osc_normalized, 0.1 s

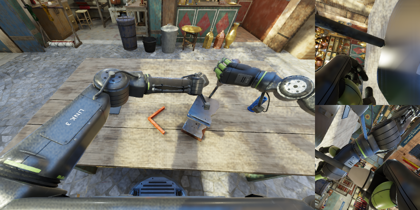R 518 -263 305, 98 10 -16, -10 100 0, 0, tips 15 42 123, 21 49 125, 4 45 122, -12 47 122, -28 49 109. L 590 -216 144, 60 14 -79, -47 86 -21, 5, tips 18 -33 107, 18 -61 108, 7 -44 74, -10 -40 66, -21 -39 59. Base. Head 0 50. Camera 99 -3 569, 64 0 -77, 0 -100 0

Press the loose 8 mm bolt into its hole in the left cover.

[0.002, 0.004, -0.001, 0.000, 0.000, 0.000, 1.00, 0.000, 0.000, 0.000, 0.000, 0.000, 0.000, 0.000, 0.000, 0.000, 0.000, 0.000, 0.000, 0.000, 0.000, 0.000, 0.000, 0.000, 0.000, 0.000, 0.000, 0.000, 0.91, 0.000, 0.000, 0.000, 0.000, 0.000, 0.000, 0.000, 0.000, 0.000, 0.000, 0.000, 0.000, 0.000, 0.000, 0.000, 0.000, 0.000, 0.000, 0.000, 0.000]
